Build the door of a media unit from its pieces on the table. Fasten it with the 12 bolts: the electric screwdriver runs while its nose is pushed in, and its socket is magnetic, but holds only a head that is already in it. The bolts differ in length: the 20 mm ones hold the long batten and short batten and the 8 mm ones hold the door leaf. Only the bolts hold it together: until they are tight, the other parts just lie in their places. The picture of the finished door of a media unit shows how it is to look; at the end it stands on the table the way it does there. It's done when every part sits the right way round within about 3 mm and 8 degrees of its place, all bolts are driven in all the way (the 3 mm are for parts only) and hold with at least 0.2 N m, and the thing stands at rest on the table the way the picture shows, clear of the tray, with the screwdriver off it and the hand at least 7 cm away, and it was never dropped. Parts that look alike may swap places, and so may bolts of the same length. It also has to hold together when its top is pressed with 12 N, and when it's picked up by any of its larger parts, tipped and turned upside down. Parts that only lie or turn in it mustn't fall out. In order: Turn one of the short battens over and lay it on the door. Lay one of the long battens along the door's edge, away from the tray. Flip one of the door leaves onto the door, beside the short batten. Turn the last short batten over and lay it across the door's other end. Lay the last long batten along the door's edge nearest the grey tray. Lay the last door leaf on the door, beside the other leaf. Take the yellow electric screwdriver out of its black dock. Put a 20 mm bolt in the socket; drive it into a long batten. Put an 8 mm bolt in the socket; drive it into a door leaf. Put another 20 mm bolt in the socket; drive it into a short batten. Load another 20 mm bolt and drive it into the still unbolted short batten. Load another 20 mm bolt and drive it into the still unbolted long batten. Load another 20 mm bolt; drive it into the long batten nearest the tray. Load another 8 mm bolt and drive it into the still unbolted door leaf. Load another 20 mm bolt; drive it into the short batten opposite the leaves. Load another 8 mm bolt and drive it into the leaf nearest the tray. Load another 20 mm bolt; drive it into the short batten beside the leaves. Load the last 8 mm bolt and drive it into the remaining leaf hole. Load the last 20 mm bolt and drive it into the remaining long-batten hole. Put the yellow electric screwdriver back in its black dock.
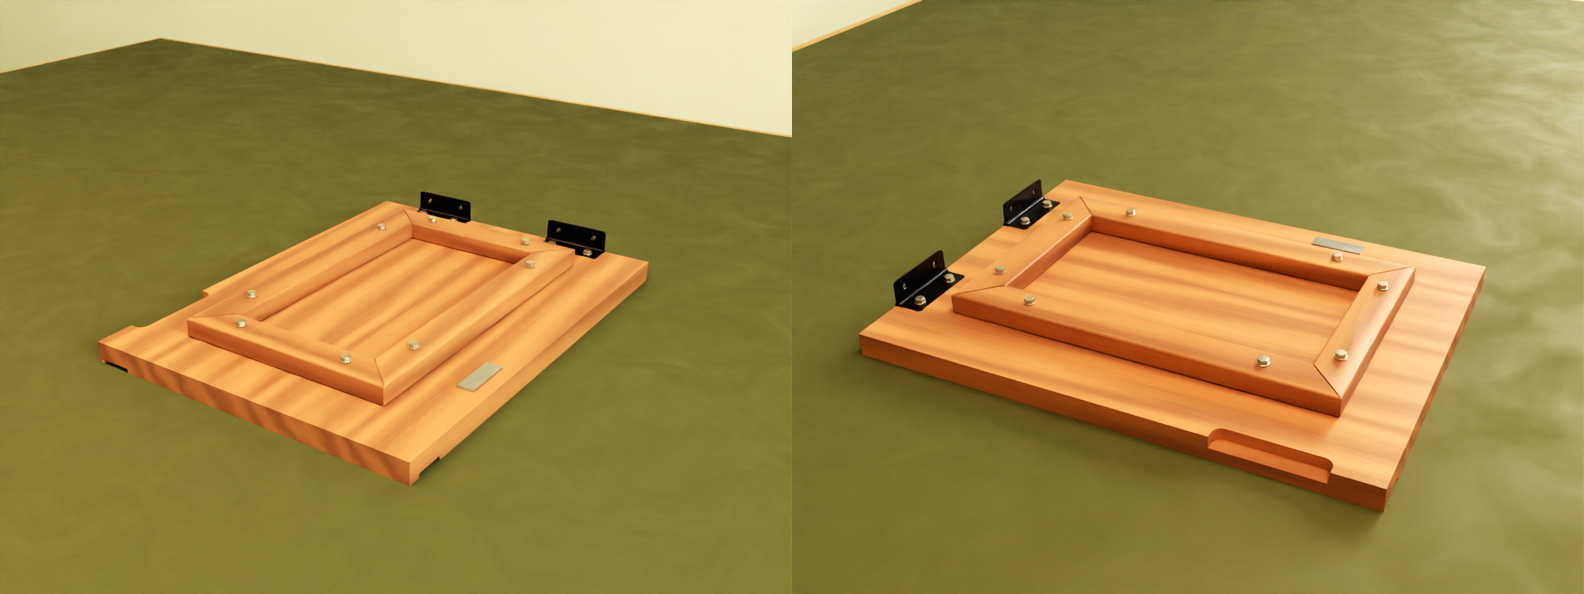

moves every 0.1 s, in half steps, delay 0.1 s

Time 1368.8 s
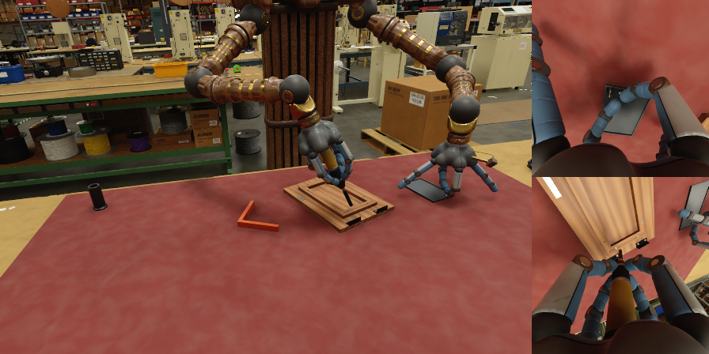C526 R551613468543590495573462443024t500479677i523500678m501523677r480502678e444553543 L650646492500600500483500401005t500513663i646500658m500488663r354500657e685561590

Rt498526482 L500510502
Rt498526482
Rt498526483
Rt498526483
Rt498526483
Rt498526482
Rt498526482 Lt500501501
Rt498526483
Rt498526483 Lt500496500m500505500
Rt498526483
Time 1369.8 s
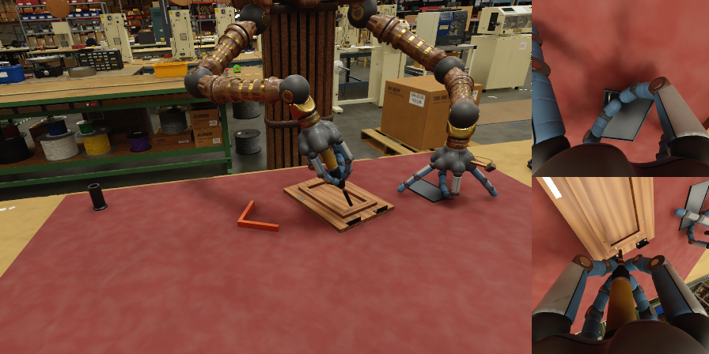C526 R551613468543590495573462443024t500479677i523500678m501523677r480502678e444553543 L650649492500600500482500402005t500512662i646500658m500488663r354500657e684562590

Rt498526483 Lt500496500m500505500
Rt498526483 Lt500501500m500502498r500500501
Rt498526483 Lt500499499i496500504m500504496r505500504
Rt498526483 Li493500506r507500506
Rt498526483r534499476 L498500504i493500506m500504497
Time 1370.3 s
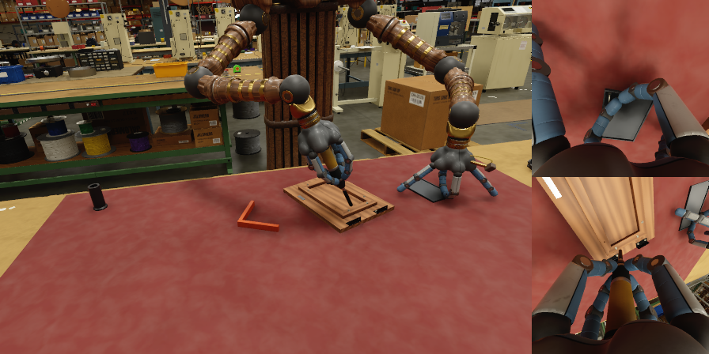C526 R551613468543590495573462443024t500479677i523500678m501523677r480502678e444553543 L650649492500600500482500402000t500510662i644500659m500490663r357500660e684562590

Rt498526483 L497500506r501500501
Rt498526483 L493502513i496500503
Rt498526483 L492502519r498500498
Rt498526483 L490502521i497500502
Rt498526483 L488502520i497500502
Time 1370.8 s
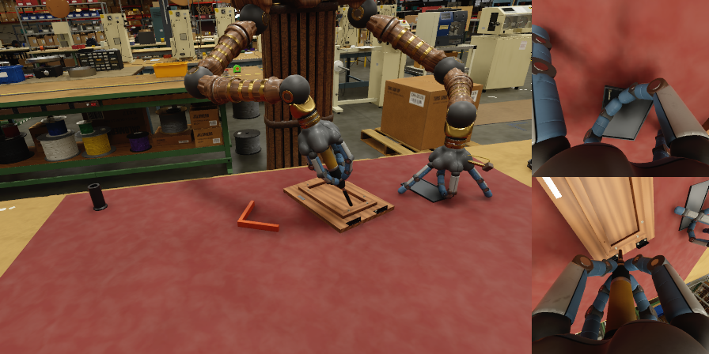C526 R551613468543590495573462443024t500479677i523500678m501522677r480502678e444553543 L649650494500600500482500402000t500510663i637500665m500490663r362500665e685563592

Rt498526483 L488502516t500498499i497500502r503500502
Rt498526483 L492500513i496500502r505500503
Rt498526483 Lr505500504
Rt498526483 Li497500502
Rt498526483 Lr503500502
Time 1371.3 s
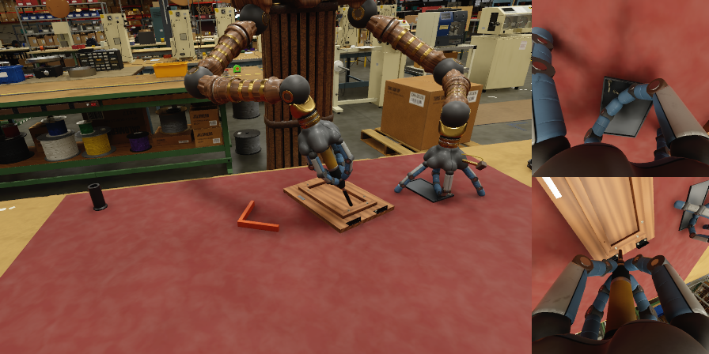C526 R551613468543590495573462443024t500479677i523500678m501522677r480502678e444553543 L647650498500600500482500402000t500509662i634500667m500492662r366500667e686564594

Rt498526483 Lr501500500
Rt498526483
Rt498526483r534500476 Lr502500501
Rt498526483
Rt498526483
Rt498526483
Rt498526483 Lt500500499i502500499m500500499r498500499
Rt498526483 Lt500503500i507500495m500497500r492500494
Rt498526483 Lt500504501i512500491m500495501r491500494
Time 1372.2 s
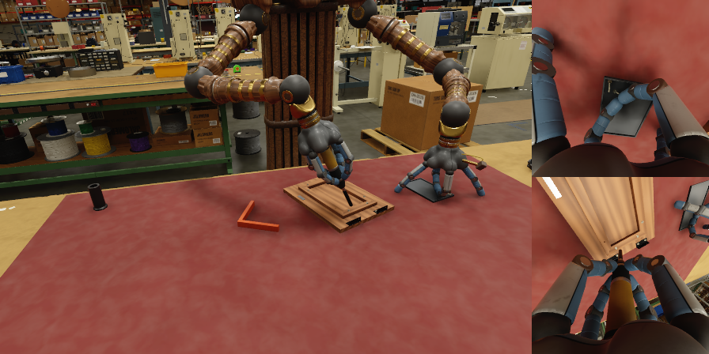C526 R551613468543590495573462443024t500479677i523500678m501523677r480502678e444553543 L647650498500600500482500402000t500509662i634500667m500492662r366500666e685564594

Rt498526483 Lr490500492
Rt498526483 Lt500503501
Rt498526483
Rt498526483
Rt498526483
Rt498526483 Lt500501501
Rt498526483
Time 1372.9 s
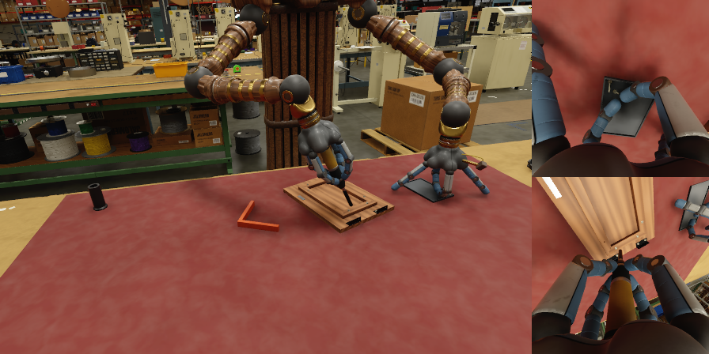C526 R551613468543590495573462443024t500479677i523500678m501523677r480502678e444553543 L647650498500600500482500402006t500513663i646500658m500487663r354500657e686564594

Rt498526483
Rt498526483
Rt498526483 L498498502
Rt498526483 L498494502
Rt498526483 L498486502
Rt498526483 L500476502
Rt498526483 L498468502t500499499
Rt498526483 L496462502
Rt498526483 L494464503e507482489
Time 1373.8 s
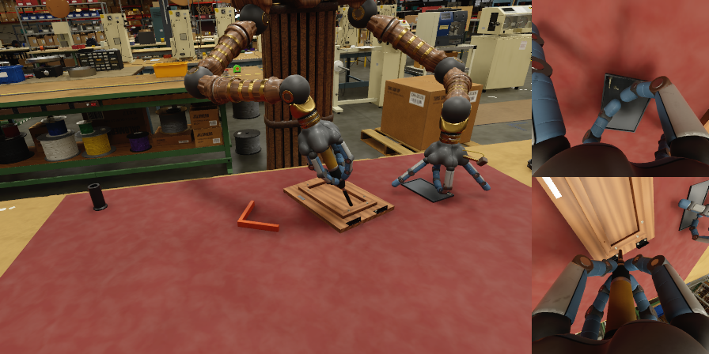C526 R551613468543590495573462443024t500479677i523500678m501523677r480502678e444553543 L646646498500600500482500402007t500514663i646500658m500487663r354500657e687563594

Rt498526483 L496472502
Rt498526483 L498484502
Rt498526483
Rt498526483
Rt498526483
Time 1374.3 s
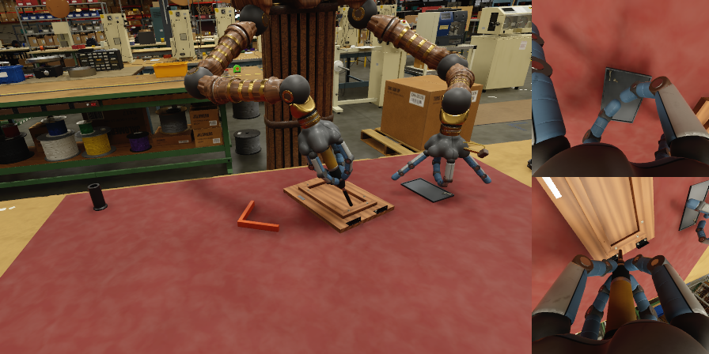C526 R551613468543590495573462443024t500479677i523500678m501523677r480502678e444553542 L646640498500600500482500402006t500513662i646500658m500487663r354500657e688560593

Rt498526483m500464476
Rt498526483
Rt498526483
Rt498526483
Rt498526483
Rt498526483
Rt498526483
Rt498526483
Rt498526483
Rt498526483
Rt498526483
Rt498526483
Rt498526483
Rt498526483
Rt498526483
Rt498526483
Rt498526483
Rt498526483
Rt498526483
Rt498526483
Rt498526483
Rt498526483
Rt498526483
Rt498526483i463501474
Rt498526483
Rt498526483
Rt498526483
Rt498526483
Rt498526483
Rt498526483
Rt498526483
Rt498526483
Rt498526483
Rt498526483
Rt498526483
Rt498526483
Rt498526483
Rt498526483
Rt498526483
Rt498526483
Rt498526483
Rt498526483
Rt498526483
Rt498526483
Rt498526483
Rt498526483
Rt498526483
Rt498526483
Rt498526483
Rt498526483
Rt498526483
Rt498526483
Rt498526483
Rt498526483
Rt498526483
Rt498526483
Rt498526483
Rt498526483
Rt498526483
Rt498526483
Rt498526483i463500474
Rt498526483
Rt498526483
Rt498526483
Rt498526483
Rt498526483
Rt498526483
Rt498526483
Rt498526483
Rt498526483r535499476
Rt498526483
Rt498526483
Rt498526483
Rt498526483
Rt498526483
Rt498526483
Rt498526483
Rt498526483
Rt498526483
R498492502t498526483
R498486504t498526483 L502498502
R497476510502502498500t498526483e496492498 L504498500
R497468527502502496500t498526483 L508498497
R494462547501504492500t498526483 L510498497500502500500
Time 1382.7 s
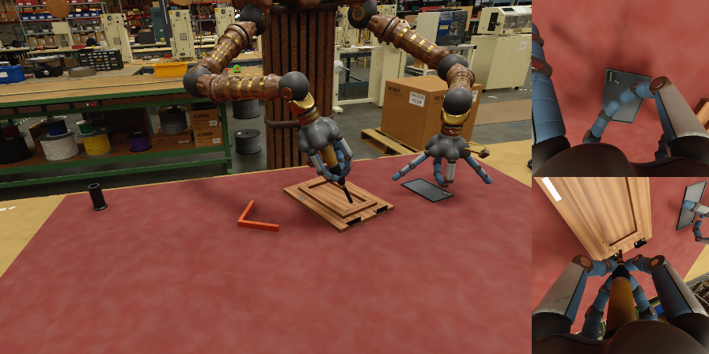C526 R551610469544590495572462442024t500479677i523500678m501522677r480502678e443552543 L646640497500600500482500402006t500513662i646500658m500487663r354500657e688560593

R490462568503506488500t498526483e456518538 L512496497
R488464584502508486500t498526483 L510496497
R488470598504508483500t498526483e449538561 L508498499
R489474606506508483500t498526483r535500476 L504498500500500498500
R489474608506506483500t498526483e455546574
